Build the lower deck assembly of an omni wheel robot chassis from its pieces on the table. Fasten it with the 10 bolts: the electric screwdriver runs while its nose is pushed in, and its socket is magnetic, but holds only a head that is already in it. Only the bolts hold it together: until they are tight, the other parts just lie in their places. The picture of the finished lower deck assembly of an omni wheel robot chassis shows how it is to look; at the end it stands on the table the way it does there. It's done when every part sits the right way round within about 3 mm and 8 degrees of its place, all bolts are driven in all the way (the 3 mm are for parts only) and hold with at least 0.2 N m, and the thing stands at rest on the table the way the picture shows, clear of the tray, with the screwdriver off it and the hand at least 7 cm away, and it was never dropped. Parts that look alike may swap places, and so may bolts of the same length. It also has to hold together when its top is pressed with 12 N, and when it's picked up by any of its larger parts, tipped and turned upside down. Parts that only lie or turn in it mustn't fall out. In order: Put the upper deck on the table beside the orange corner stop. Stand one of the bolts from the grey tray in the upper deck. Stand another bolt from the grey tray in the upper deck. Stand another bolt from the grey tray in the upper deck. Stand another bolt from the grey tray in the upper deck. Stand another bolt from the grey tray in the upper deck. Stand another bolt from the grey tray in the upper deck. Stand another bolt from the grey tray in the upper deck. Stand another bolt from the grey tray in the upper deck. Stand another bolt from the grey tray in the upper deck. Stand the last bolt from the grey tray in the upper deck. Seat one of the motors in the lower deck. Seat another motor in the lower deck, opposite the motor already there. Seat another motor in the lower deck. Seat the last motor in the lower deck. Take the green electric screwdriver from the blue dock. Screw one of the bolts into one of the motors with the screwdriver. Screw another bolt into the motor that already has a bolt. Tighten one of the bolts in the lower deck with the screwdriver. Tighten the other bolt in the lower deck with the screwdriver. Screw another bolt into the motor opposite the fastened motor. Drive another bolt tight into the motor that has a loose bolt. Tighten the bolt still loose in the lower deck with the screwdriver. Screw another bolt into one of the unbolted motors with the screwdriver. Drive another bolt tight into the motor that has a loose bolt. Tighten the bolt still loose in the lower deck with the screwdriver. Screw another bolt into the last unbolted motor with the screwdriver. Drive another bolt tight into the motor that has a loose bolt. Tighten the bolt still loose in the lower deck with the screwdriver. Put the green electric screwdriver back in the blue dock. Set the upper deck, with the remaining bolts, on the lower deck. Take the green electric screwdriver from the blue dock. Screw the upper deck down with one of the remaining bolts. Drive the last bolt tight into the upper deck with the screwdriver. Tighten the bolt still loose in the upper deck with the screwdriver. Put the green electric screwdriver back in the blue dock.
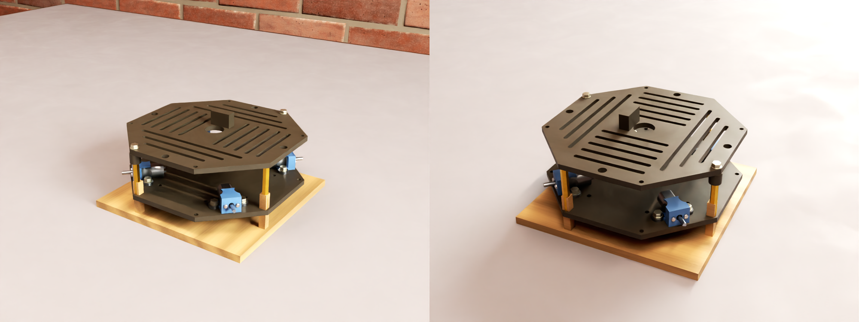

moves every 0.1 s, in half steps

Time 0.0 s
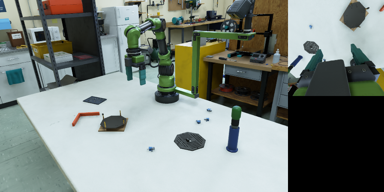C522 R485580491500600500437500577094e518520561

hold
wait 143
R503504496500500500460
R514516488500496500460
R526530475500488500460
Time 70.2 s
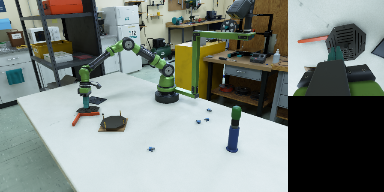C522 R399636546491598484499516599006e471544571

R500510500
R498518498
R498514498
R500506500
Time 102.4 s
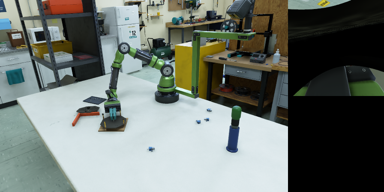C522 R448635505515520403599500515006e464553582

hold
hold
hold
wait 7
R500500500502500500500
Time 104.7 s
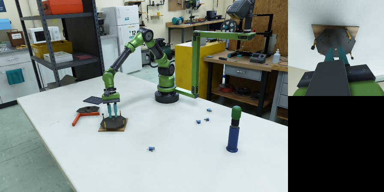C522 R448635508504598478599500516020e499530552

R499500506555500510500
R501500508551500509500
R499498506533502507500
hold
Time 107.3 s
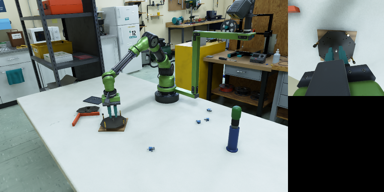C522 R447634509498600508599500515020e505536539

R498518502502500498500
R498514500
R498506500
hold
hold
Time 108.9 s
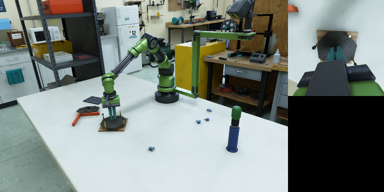C522 R447637509499600509599500515009e504538538

R500500500500500500497
hold
hold
hold
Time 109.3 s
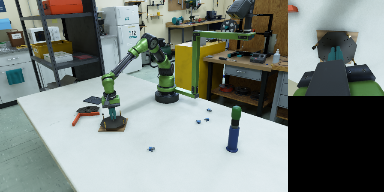C522 R447637509499600509599500515006e504538538

R500500500500500500497
R500500500500500500504
hold
hold
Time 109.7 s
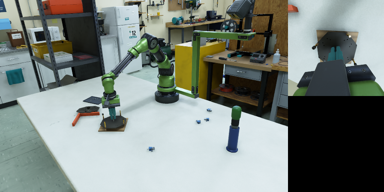C522 R447637509499600509599500515005e504538538

hold
hold
hold
hold
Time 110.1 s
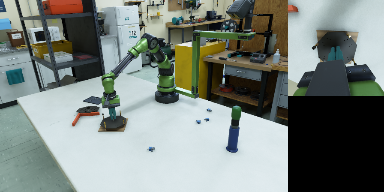C522 R447637509499600509599500515006e504538538

hold
hold
hold
hold
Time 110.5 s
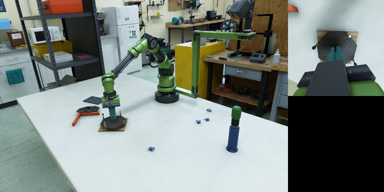C522 R447637509499600509599500515005e504538538

hold
R500498500
R500480502498504500500
R495458503498512500500
R478448515496528499500
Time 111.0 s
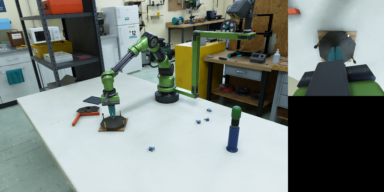C522 R447633509499600508599500511005e505536539

R457450530494544499500
R439468546492552499500
R429486557492554499500
R425498558492554497500
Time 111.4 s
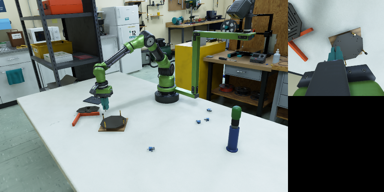C522 R435625518502600502597498475005e499536543

R423500556492554497500
R423502556492554497500
R425502558494554497500
R425500560495554495500
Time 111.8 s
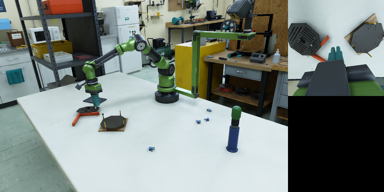C522 R419625531505600496579494439005e488541546

R425500560495554493500
R427504558495552493500
R430512555495550493500
R444528543495542493500
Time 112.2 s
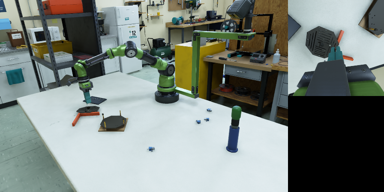C522 R403626544508599489549487414005e474551552

R459542531497532494500
R478544513498518498500
R491538505
R500524500
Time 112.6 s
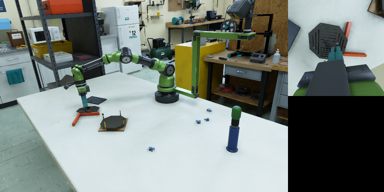C522 R398634548509599486535484408005e468559555

hold
hold
hold
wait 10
R500502500
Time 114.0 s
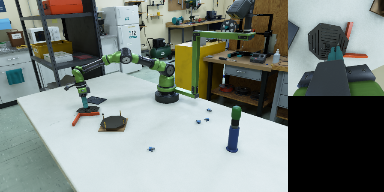C522 R398636548508599486535484408005e468559554

R498508498
R496514497
R496512497
hold
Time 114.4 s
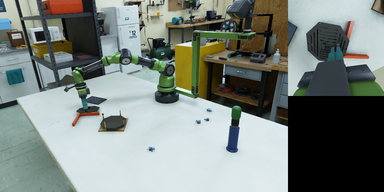C522 R397638547508599486535484408005e467560554

hold
hold
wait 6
R500504500
R500508498
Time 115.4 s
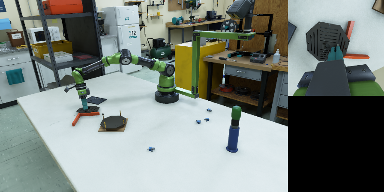C522 R397639547508599487535484408005e467561554

R500508498
hold
R500500500
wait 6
R500500500500500500514
R500500500500500500509
hold
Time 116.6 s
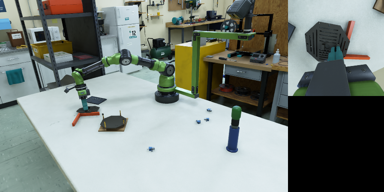C522 R397640547508599487535484408005e467561554

hold
hold
hold
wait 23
R503488510502500500500
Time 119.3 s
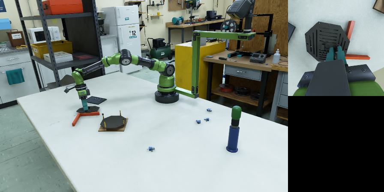C522 R397640547508599487535484408014e467561554

R505474525502498502497
R509478552504498503507
R515494579507498505500
R517502595509496505500
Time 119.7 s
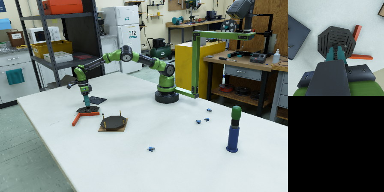C522 R399636558506599490536488408014e469555556

R516504601509496505500
R514504603509496505500
R516504599509496505500
R515508591507498505500
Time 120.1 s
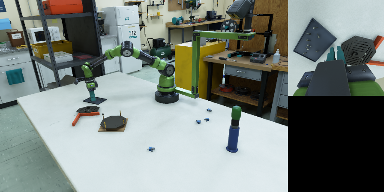C522 R403637579502600496540496408011e471549561

R513510579507498505500
R511518554
R507526525
R503522508
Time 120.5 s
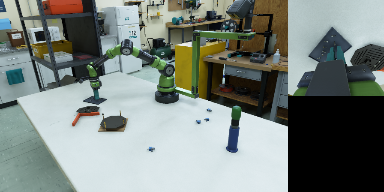C522 R405641591500600500540500409011e470549564

R502510502
hold
hold
hold
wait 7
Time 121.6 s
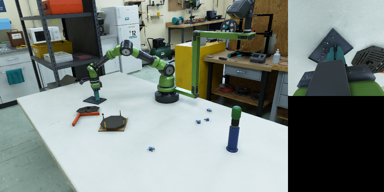C522 R406642592500600500540500408011e469549564

R500504498
R500514498
R500520498
hold
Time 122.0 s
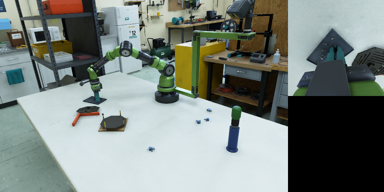C522 R406645591500600500540500409011e469550564

R500504500
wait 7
R500500500500500500496
hold
hold
hold
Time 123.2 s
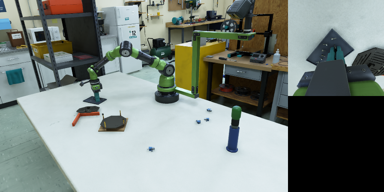C522 R406645591500600500540500408009e469551564

R500500500500500500497
hold
hold
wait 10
R500496500
